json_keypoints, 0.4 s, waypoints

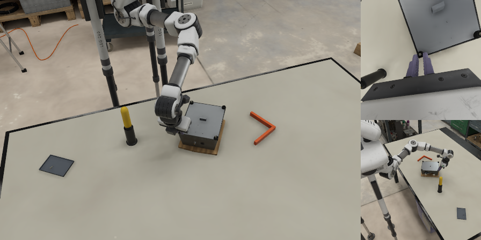R 784 63 110, -32 26 -91, 65 76 -1, 13. Base. Camera 1525 -130 954, -67 18 -72, 30 95 -4
{"arm": {"points": [821.5, 31.9, 219.4, 772.9, 50.0, 109.9, 794.3, 75.3, 109.6]}, "base": [0.0, 0.0, 0.000]}

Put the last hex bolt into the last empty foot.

{"arm": {"points": [820.4, 30.8, 232.1, 771.9, 48.8, 122.5, 793.3, 74.1, 122.2]}}
